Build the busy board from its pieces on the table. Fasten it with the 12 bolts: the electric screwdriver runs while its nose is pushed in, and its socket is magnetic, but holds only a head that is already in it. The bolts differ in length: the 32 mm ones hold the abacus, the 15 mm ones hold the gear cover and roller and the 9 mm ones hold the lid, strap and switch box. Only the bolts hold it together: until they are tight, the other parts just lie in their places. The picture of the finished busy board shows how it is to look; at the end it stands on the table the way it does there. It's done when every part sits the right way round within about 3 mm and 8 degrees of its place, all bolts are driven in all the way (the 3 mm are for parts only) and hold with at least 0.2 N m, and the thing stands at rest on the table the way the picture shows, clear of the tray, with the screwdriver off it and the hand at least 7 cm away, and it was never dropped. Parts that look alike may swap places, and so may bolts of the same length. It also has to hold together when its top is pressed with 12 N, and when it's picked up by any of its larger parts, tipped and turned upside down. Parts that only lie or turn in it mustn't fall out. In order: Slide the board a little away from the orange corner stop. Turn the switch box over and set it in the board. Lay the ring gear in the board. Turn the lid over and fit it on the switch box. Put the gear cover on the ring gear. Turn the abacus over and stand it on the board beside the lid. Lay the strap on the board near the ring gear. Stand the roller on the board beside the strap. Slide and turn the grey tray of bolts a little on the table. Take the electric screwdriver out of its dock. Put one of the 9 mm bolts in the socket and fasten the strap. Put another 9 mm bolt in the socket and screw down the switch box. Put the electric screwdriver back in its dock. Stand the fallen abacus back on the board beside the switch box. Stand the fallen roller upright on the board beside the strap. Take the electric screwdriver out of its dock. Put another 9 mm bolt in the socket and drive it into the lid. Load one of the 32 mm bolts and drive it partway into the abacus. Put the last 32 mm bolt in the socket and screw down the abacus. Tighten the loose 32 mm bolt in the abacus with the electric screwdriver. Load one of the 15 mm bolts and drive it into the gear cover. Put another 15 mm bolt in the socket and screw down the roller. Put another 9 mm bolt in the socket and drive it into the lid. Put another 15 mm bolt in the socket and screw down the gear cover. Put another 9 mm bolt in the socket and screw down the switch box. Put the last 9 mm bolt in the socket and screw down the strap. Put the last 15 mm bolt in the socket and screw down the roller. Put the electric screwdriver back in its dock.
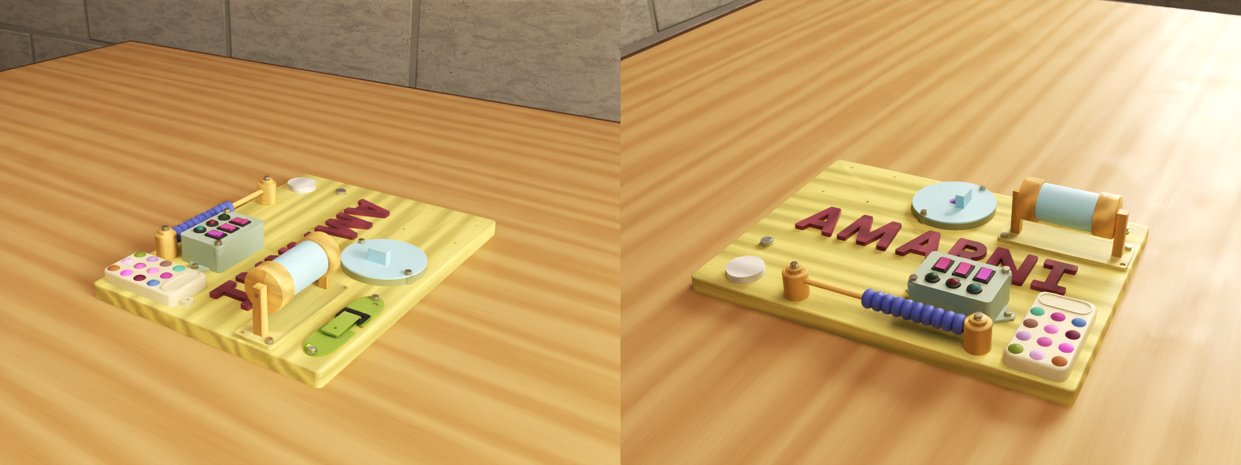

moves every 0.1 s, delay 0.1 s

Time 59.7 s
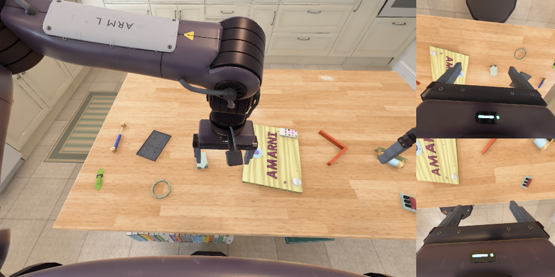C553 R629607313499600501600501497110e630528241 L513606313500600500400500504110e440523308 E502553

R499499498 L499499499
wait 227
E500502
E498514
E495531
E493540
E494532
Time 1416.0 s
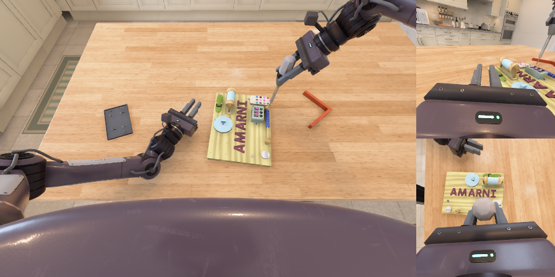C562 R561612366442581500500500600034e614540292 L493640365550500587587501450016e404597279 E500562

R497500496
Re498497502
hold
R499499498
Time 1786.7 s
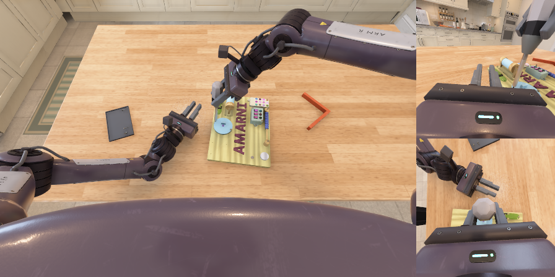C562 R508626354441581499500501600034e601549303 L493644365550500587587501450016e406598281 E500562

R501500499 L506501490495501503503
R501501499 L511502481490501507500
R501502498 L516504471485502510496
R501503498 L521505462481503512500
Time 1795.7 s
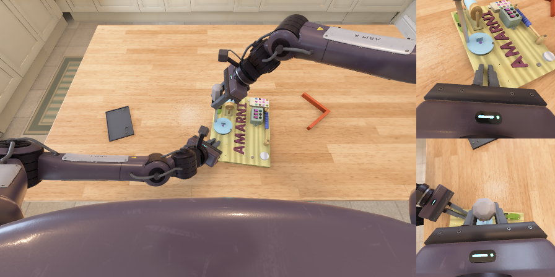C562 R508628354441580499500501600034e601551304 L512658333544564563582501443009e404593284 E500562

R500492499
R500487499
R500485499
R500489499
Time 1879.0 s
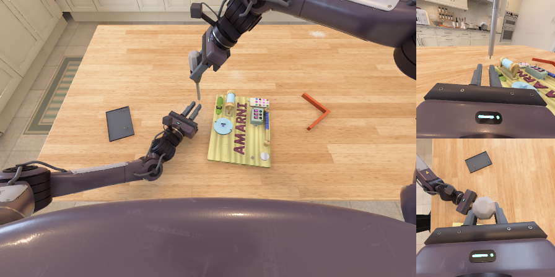C562 R493606364441580500500500600034e587542310 L493644365550500587587501450016e406603273 E500562

R539503504
R543505505499500501500
R544505504498500500500e517498491
R545504504498500500500
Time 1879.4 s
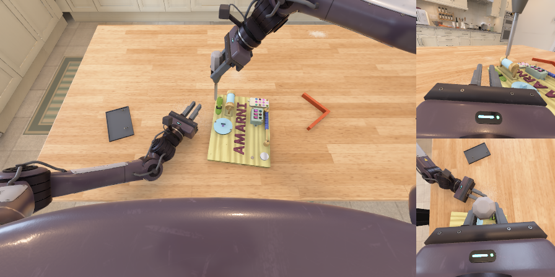C562 R510609366440580498500502600034e595543306 L493644365550500587587501450016e405602273 E500562

R545502505
R546502504499500501500
R546502504
R546502504499500500500
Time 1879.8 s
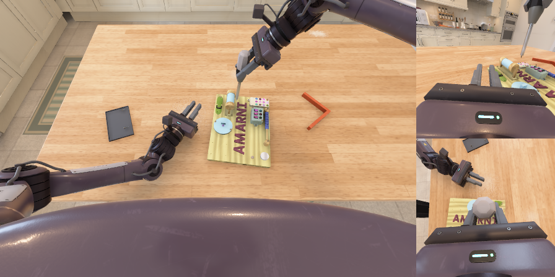C562 R530610369439579497500504600034e603542302 L493643365550500587587501450016e405602273 E500562

R542504504499500500500e503495497
R537506503499500500500
R528510502499500500500
R519515501
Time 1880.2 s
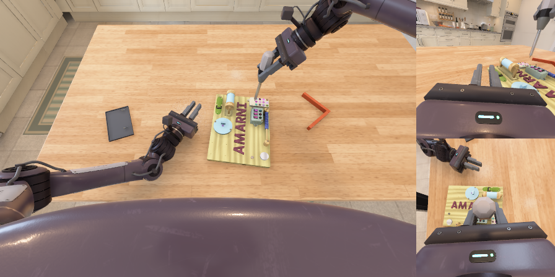C562 R548613371439579496500505600034e606541299 L493643365550500587587501450016e405602273 E500562

R509519500
R502521500
R499520499
R499515498
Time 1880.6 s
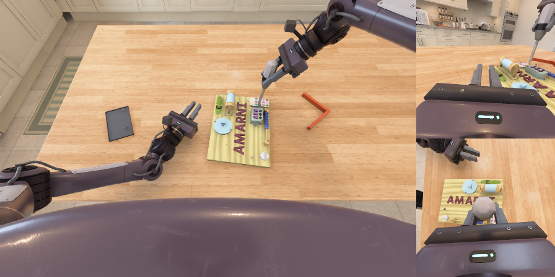C562 R551622371438579495500506600034e605544300 L493644365550500587587501450016e405602273 E500562

R500509498
R499504498
hold
R499499499
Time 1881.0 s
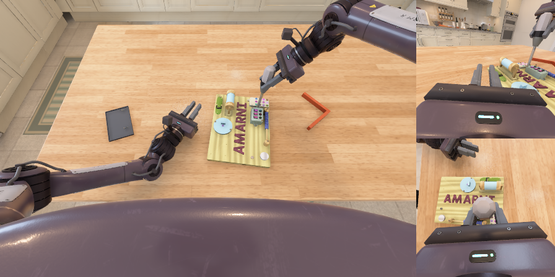C562 R551627371438579495500506600034e605547300 L493643365550500587587501450016e405602273 E500562

hold
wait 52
R499498498
R499499497
R499500497
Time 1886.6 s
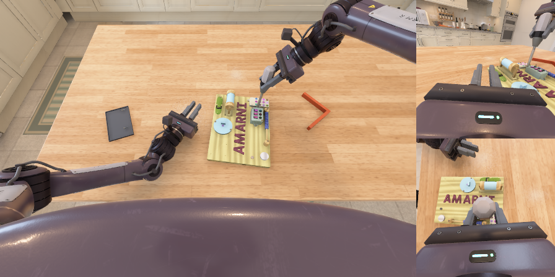C562 R551627371439579495500506600034e605547300 L493644365550500587587501450016e405602273 E500562

R499500498
R499500498
hold
R499500498
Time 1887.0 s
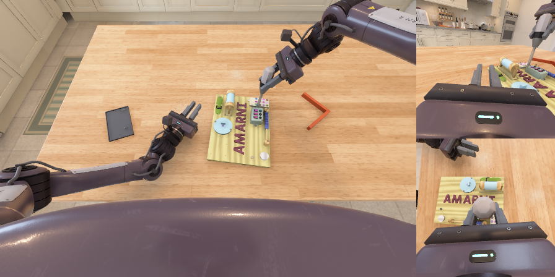C562 R551627371438579495500506600034e605547300 L493644365550500587587501450016e405602273 E500562

R499501499
hold
hold
hold
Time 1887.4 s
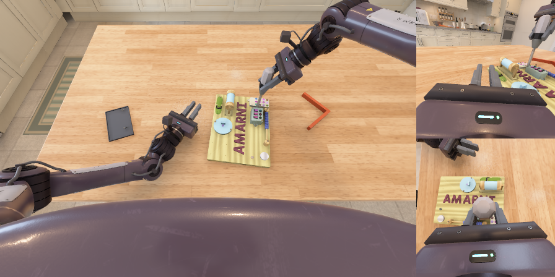C562 R551628371438579495500506600034e605548301 L493644365550500587587501450016e405602273 E500562

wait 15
R500500498 L502500496499500501500
R501504498 L506501492497500502500
R501505498 L511502486493501504503
R501505498 L517503479489502507500
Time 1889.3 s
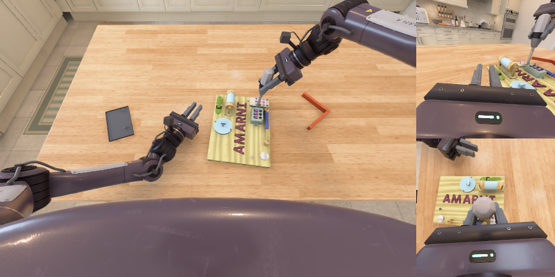C562 R551629371438578495500506600034e605548300 L494644364550503587587502450016e405602273 E500562

R501505498 L522504474485502510497
R501505498 L526505470483502511500
L527505467482503512492
L528506465481503512500
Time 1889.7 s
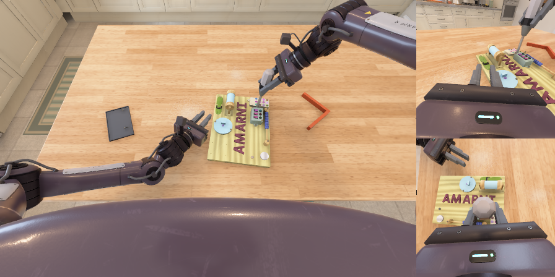C562 R551630371438578495500506600034e605549301 L504646353550527582585502447019e402600274 E500562

L526507466482502511500
L524507470483502510500
R501504498 L519508476487502508500
L513509484491502506500
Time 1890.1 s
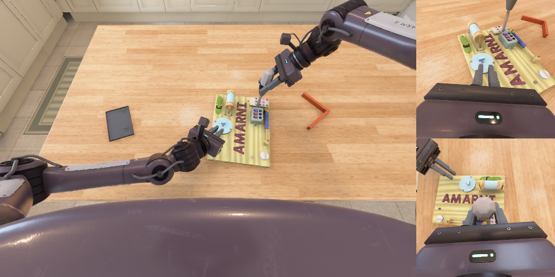C562 R551630371438578496500505600034e605549301 L515649339546556569583502444011e405600277 E500562

L508511490495501503503
R500504498 L504511496498500501500
L501509498
L500506500
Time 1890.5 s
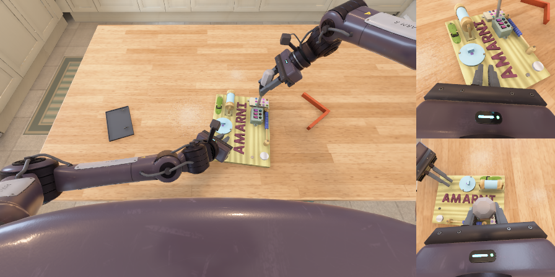C562 R551630371438578495500506600034e605549301 L520654335543564563582501442011e409603278 E500562

L500503500500500500503
L500501500500500500496
L499500499
R500504499
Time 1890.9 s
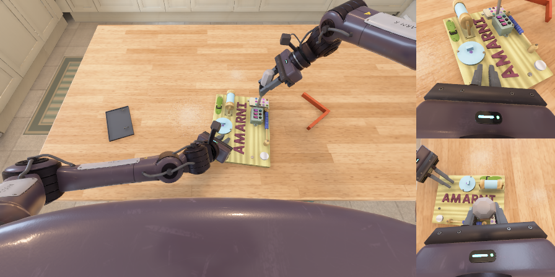C562 R551630371438578495500506600034e605549301 L520656335543565563582501442014e410603278 E500562

hold
hold
hold
hold
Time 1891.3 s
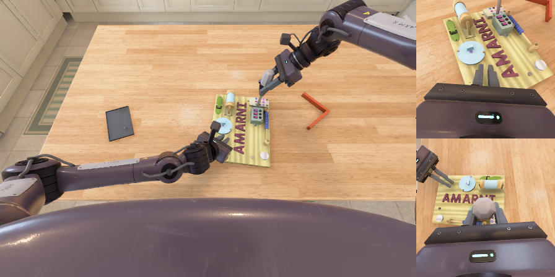C562 R551630372438578495500506600034e604549301 L520656335543565563582501442010e410603278 E500562

hold
hold
hold
R500504498
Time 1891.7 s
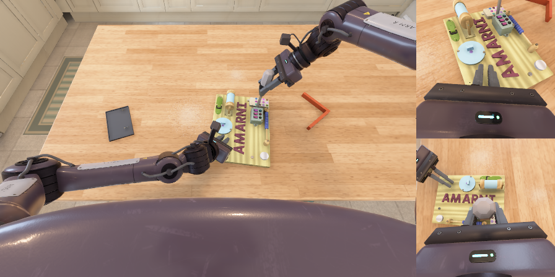C562 R551630372438578495500506600034e605549301 L520656335543565563582501442010e410603278 E500562

hold
hold
hold
hold
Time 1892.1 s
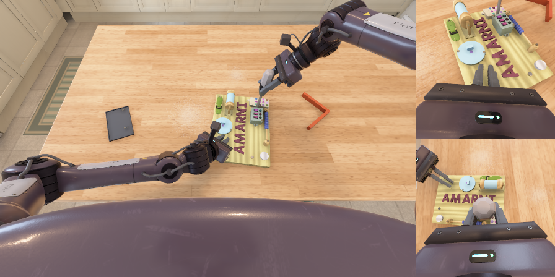C562 R551630371438578495500506600034e605549301 L520656335543565563582501442010e410603278 E500562

hold
hold
hold
hold
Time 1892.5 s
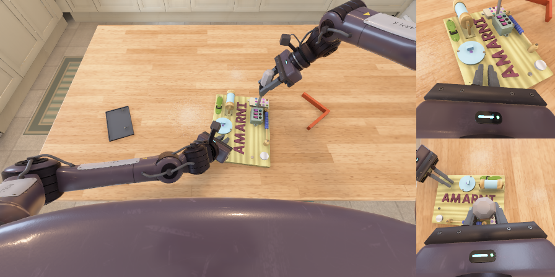C562 R551630371438578495500506600034e605549301 L520656335543565563582501442010e410603278 E500562

R500504498
hold
R500504498
hold
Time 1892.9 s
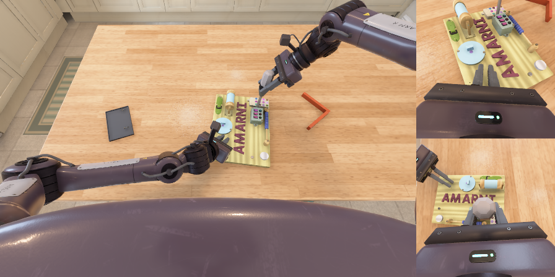C562 R551631371438578495500506600034e605549301 L520656335543565563582501442010e410603278 E500562

hold
hold
hold
hold
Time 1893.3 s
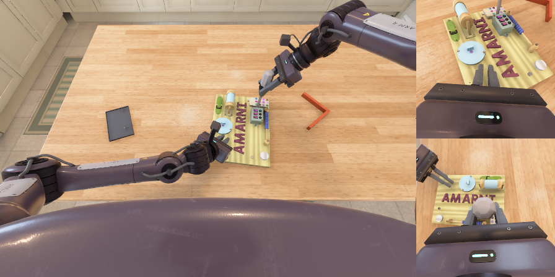C562 R551631371438578495500506600034e605549301 L520656335543565563582501442010e410603278 E500562

R500504499
hold
R500505498
hold
hold
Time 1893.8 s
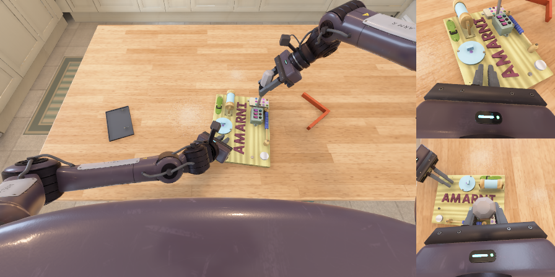C562 R551631371438578495500506600034e604549301 L520656335543565563582501442010e410603278 E500562

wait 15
L500501500
L500502501
R499503498 L499503500
R499502498 L499504500
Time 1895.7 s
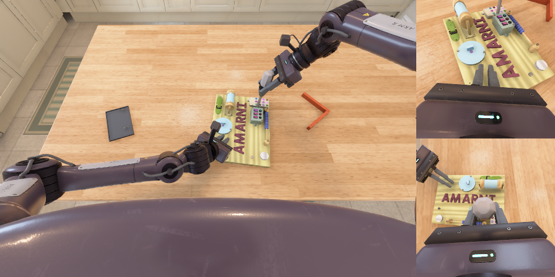C562 R551631371438578495500506600034e604549301 L520657335543565563582501442010e410603278 E500562

R499501499 L499504499
R500501499 L500503499
R499500499 L500502499
R499500499 L499502499
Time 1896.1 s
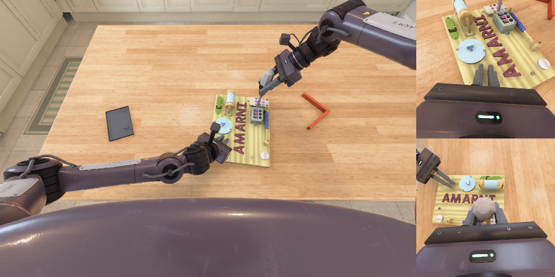C562 R551630371438578495500506600034e604549301 L520658335543565563582501442010e410603278 E500562

R499499499 L499502499
R499499499 L499503499
R499499499
R499498499 L498504499
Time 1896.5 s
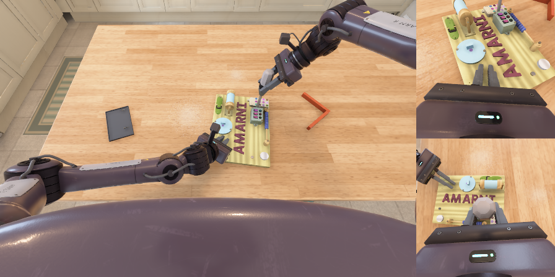C562 R551630371439579495500506600034e604549301 L520658335544564563582501442010e410604278 E500562

R499496499
R499494499
R499490499
R499487499
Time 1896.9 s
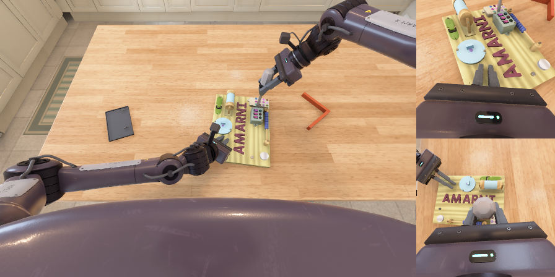C562 R551629371439579495500506600034e605548301 L520658335544564563582501442010e410603278 E500562

R499489498
R499491499
hold
hold
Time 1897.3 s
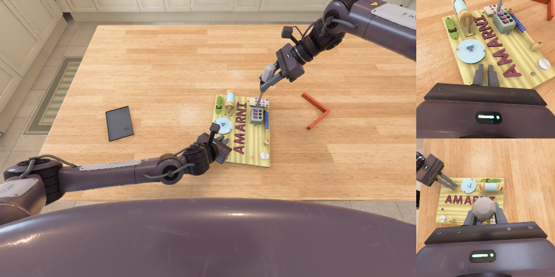C562 R551625371438579496500506600034e605547300 L520658335544564563582501442010e410603278 E500562

hold
hold
hold
hold
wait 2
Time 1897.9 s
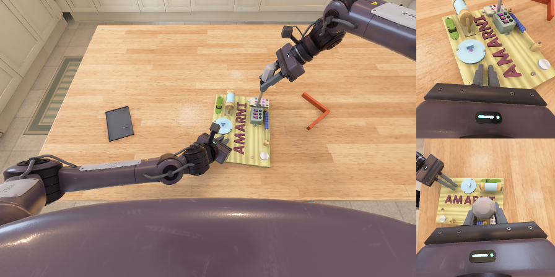C562 R551625371438579495500506600034e605546300 L520658335544564563582501442010e410603278 E500562

hold
hold
hold
hold
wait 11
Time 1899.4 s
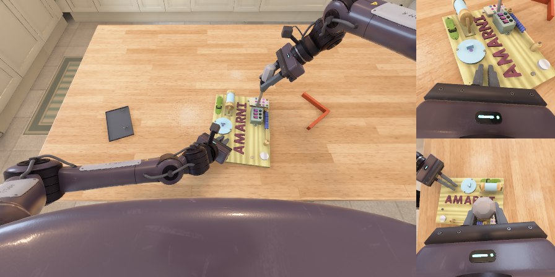C562 R551625371438579495500506600034e605546300 L520658335544564563582501442010e410603278 E500562

hold
hold
hold
hold
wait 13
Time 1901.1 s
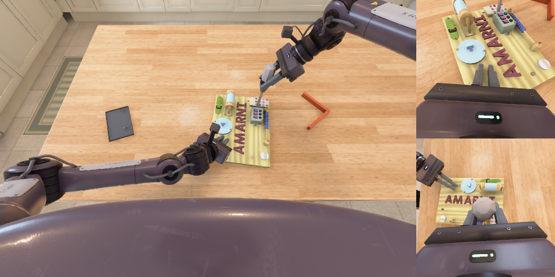C562 R551625371438579495500506600034e605546300 L520658335544564563582501442010e410603278 E500562

hold
hold
hold
hold
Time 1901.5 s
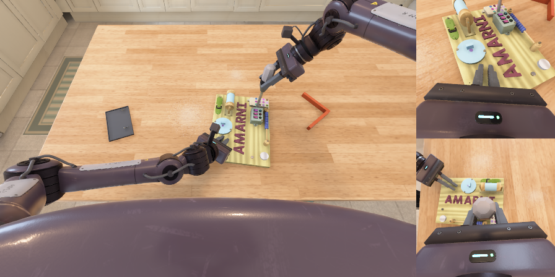C562 R551625371438579495500506600034e605546301 L520658335544564563582501442010e410603278 E500562

hold
hold
hold
hold
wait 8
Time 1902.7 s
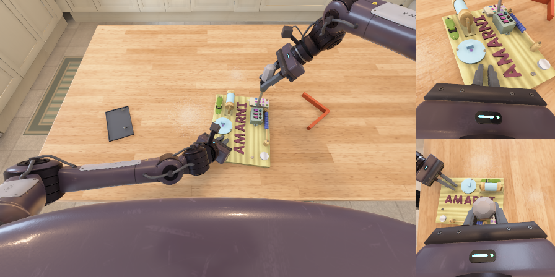C562 R551625371438579495500506600034e605546300 L520658335544564563582501442010e410603278 E500562

hold
hold
hold
hold
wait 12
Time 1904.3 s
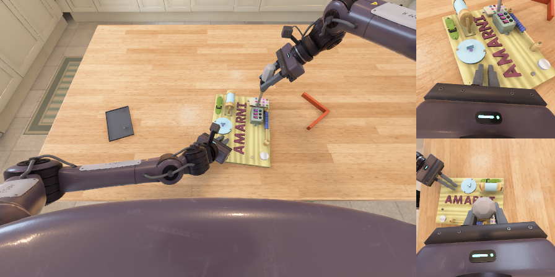C562 R551625371438579495500506600034e605546300 L520658335544564563582501442010e410603278 E500562

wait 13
R500497499
R500495499 L498502499
R499492499 L498501499
R499488498 L499497499
R499484497 L499492499
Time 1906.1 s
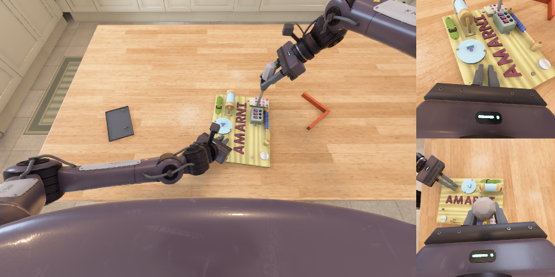C562 R551623371439579495500506600034e605546300 L519658335543564563582501442010e410603278 E500562

R499481498 L499486499499500499500
R498480498 L496483500498498498500
R496481498 L488485503494494496500
R492483498e496490502 L478489507490490494500
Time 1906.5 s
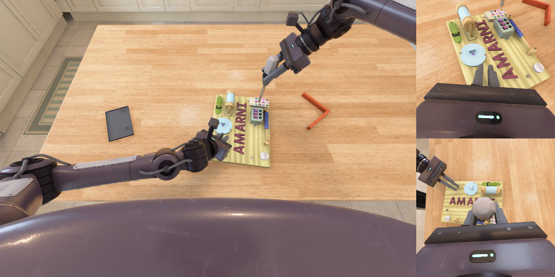C562 R551616371439579495500506600034e606543299 L518653335543565562583498444010e408602277 E500562

R486486497 L468495511485485492500
R481489496 L461500513482481490500
R476492495 L457503515480478489500
R473493495501500500500 L456504516479477489500
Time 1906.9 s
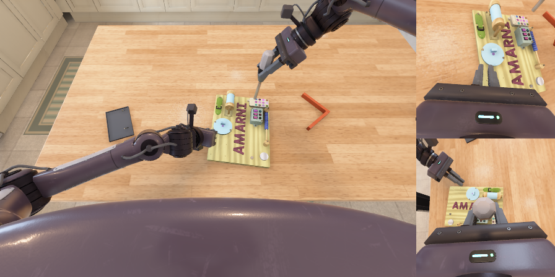C562 R545611370439579495500506600034e606540299 L503652341538574556592476469010e403603271 E500562

R471493495 L456504517480476490500
R471493496501500500500 L457504517480475491500
R472493496 L458504516481474492500
R473493495 L457503515482473493500
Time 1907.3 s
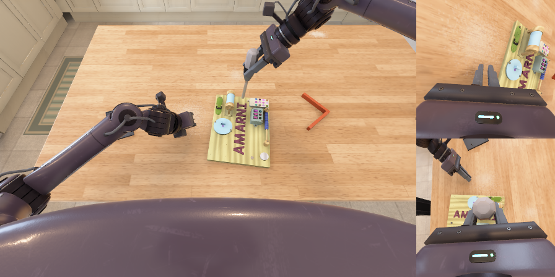C562 R532609369439579496500504600034e604541301 L484654349531584545590459514010e403604267 E500562

R473493495501500500500 L457503515482472494500
R473492495 L457503516483472495500
R473493495 L458503516484472496500
R472493495501500500500e487497507 L458502515484471497500e500486525
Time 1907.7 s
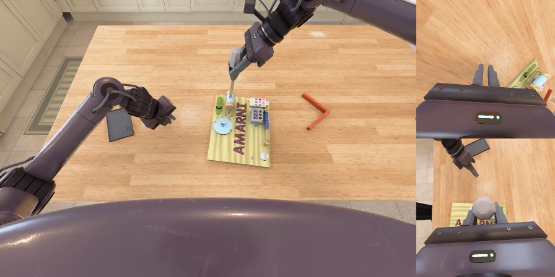C562 R520606367439579497500504600034e601542303 L465656356523592533570461559010e405603271 E500562

R472493495 L457503515485471498500e494476529
R473493495501500500500 L455502516486470499500e494471529
R473493494 L455501516487470500500e498470528
R474493494501500501500 L456501516488469501500e502470528
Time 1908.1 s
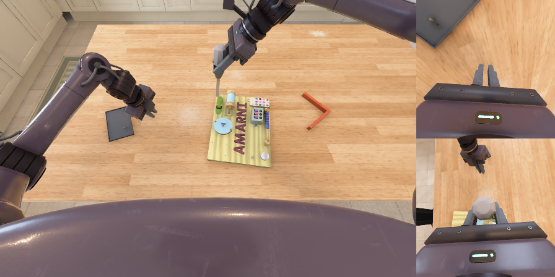C562 R508603365439579498500503600034e596540305 L446657362514597520535476591010e403594281 E500562

R474493495 L457501515488469502500e506470528
R474494495501500500500 L459500514489470503500e512471529
R476494496 L462500513491472504500e517474528
R479493497 L467500511492476504500
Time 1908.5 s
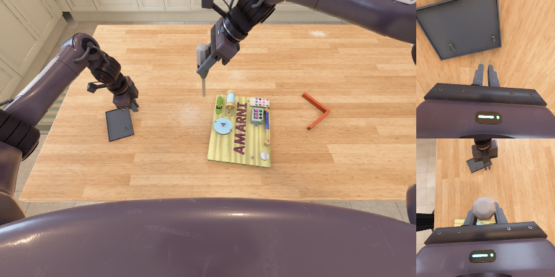C562 R496602364439579499500501600034e591540308 L427658369505600507490494599010e405581293 E500562

R486494498 L476499507495483503500
R492496498 L486499503497489502500
L494499500
L500499498500499501500
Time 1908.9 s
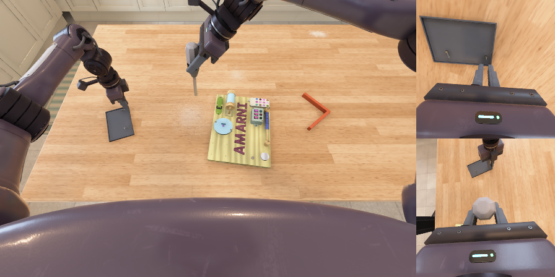C562 R490600363439579499500501600034e586539310 L418658372501600500467501594010e412575300 E500562

R501498498
L501499498
hold
hold
hold
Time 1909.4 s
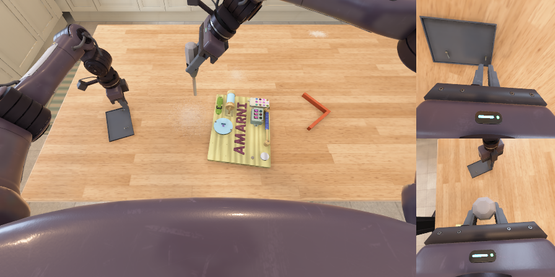C562 R490600363439579499500501600034e586539310 L418658372500600500467500594010e412575300 E500562

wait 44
L501499498500500501500
L500500497499500503500
L499501497498500505500
L499502496497500509500
